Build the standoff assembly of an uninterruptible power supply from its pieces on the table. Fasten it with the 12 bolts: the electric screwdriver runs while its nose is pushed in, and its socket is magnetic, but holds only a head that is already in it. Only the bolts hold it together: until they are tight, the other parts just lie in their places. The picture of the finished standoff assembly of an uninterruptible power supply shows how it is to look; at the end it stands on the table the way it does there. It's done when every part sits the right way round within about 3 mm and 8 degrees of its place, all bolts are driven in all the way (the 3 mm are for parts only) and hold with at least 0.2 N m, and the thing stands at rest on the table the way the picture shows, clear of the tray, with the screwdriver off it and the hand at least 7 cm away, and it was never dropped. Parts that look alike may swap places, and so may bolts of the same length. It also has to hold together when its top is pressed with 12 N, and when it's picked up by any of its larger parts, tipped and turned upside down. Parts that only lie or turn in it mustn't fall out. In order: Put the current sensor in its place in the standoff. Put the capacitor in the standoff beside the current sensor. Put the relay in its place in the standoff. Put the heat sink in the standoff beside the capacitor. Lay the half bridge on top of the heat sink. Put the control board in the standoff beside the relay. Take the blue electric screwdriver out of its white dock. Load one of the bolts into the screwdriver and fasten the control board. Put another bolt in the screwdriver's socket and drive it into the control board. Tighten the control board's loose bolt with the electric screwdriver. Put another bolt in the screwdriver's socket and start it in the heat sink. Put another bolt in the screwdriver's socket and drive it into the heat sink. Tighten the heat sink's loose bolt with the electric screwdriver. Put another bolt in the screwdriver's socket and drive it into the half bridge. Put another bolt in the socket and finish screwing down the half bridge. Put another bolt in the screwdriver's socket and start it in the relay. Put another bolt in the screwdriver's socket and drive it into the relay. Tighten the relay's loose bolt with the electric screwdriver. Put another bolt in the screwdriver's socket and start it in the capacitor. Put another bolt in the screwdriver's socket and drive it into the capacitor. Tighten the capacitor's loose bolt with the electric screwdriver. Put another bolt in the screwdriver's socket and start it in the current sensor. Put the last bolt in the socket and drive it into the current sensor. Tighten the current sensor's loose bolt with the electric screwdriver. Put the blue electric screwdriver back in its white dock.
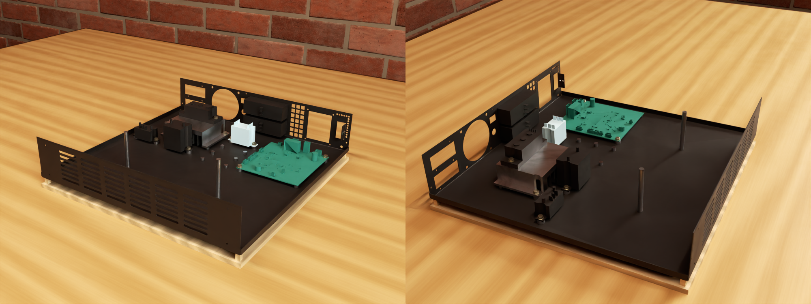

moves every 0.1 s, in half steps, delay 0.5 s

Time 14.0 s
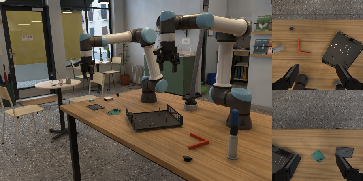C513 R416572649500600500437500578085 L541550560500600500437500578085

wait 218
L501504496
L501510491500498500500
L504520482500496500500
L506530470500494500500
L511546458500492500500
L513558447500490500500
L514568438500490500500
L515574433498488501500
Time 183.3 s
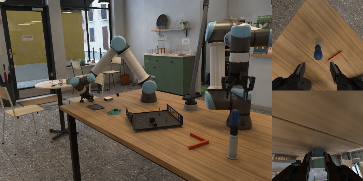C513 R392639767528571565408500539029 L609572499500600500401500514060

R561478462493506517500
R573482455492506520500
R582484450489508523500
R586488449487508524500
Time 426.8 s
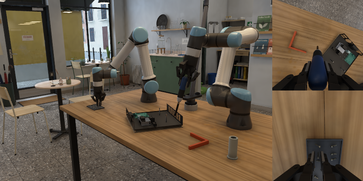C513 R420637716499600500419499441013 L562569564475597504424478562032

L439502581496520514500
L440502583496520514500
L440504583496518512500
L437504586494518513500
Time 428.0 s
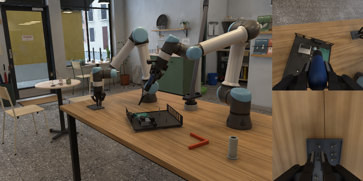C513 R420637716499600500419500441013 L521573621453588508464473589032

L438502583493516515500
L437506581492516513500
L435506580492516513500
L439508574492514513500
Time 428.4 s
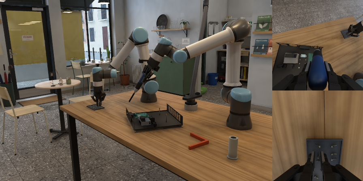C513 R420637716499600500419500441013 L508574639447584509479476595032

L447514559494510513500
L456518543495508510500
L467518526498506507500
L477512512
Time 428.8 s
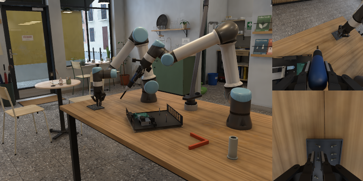C513 R420637716499600500419500441013 L494575658441580511492481598032

L485510505
L494506500
L497502499
L499498498499500503500
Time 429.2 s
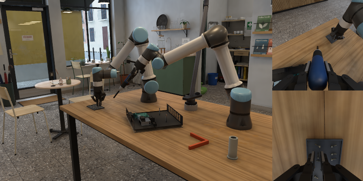C513 R420637715499600500419500441013 L483579670437577511501486599032

hold
L500498500
hold
hold
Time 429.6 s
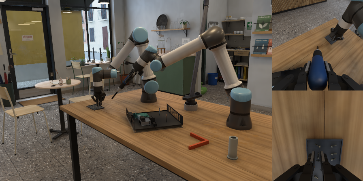C513 R420637716499600500419500441013 L481581671436576512502486599032

hold
hold
hold
hold
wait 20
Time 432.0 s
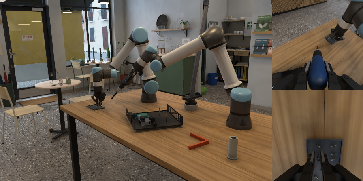C513 R420637716500600500419500441013 L481581671435576512502486599032

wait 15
R498502501500500500496
R496506499
R497508499
R500506500
R500506500
R500508500
R500506500
R500504500
R500504500
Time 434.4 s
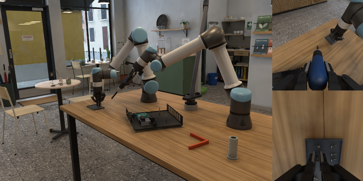C513 R419638715500600500419500441009 L481581671435576512502486599032

R500504500
R500504500
R500500500
hold
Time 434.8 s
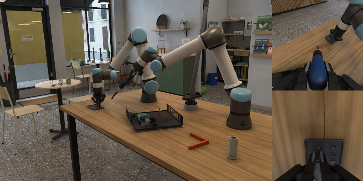C513 R419640715500600500419500441009 L481581671435576512502486599032

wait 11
R500502500
hold
R500502500500500500491
hold
hold
hold
hold
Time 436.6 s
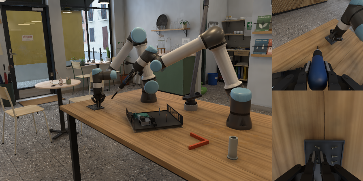C513 R419640715499600500419500441009 L481581671435576512502486599032

hold
hold
hold
hold
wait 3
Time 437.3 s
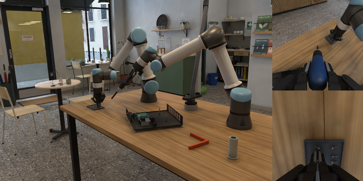C513 R419640715499600500419499441002 L481581671435576512502486599032

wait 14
R500500500
R500494500
R501486497499502498500
R502478495499508498500
R507474491500518494500
R511472483499530490500
R515476476500542487500
R522480471502554482500
R524482466503560480500
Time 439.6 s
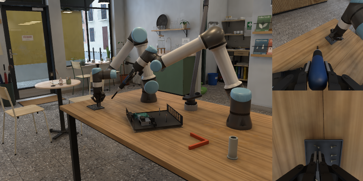C513 R419638715500600500418500442002 L481581671435576512502486599032

R523484464505564477500
R523484464507564476500
R523484464509564478500
R523486462513564476500
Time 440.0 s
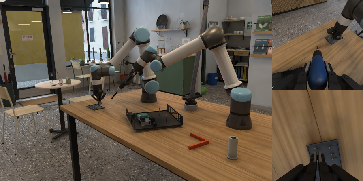C513 R422633711507600499406507466002 L481581671435576512502486599032

R523486462515562476500
R523486464517562475500
R525486464519562474500
R525486464520562474500
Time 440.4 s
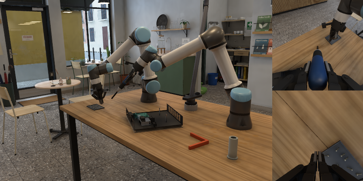C513 R428629703522597496404522515002 L481581671435576512502486599032

R525486464523560475500
R525486464525558474500
R523484464527558474500
R522484465529556473500
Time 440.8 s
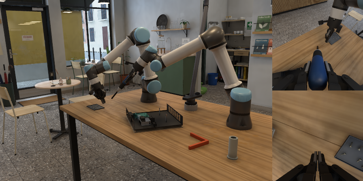C513 R433626695537593494427533560002 L481581671435576512502486599032

R523484464531554472500
R520486467527544476500
R516488473525536481500
R511494483518526485500
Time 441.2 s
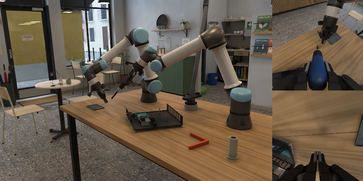C513 R439623687550586491468528590002 L481581671435576512502486599032

R507496489511516490500
R502498495505508496500
hold
R500500500
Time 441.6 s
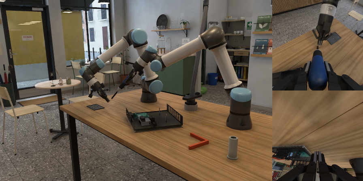C513 R444619680561578489508508599002 L481581671435576512502486599032

hold
hold
hold
hold
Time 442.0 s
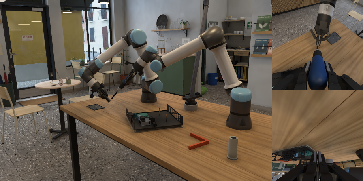C513 R445618677564576488519500598002 L481581671435576512502486599032

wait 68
L498498501
L492498503
L489498504
L491500503
L494502502
L496502499
hold
L502500499
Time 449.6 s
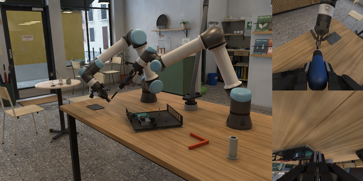C513 R445618677564576488519500598002 L480581671436576512502486599032

hold
L501498504
L499496504
L498496501
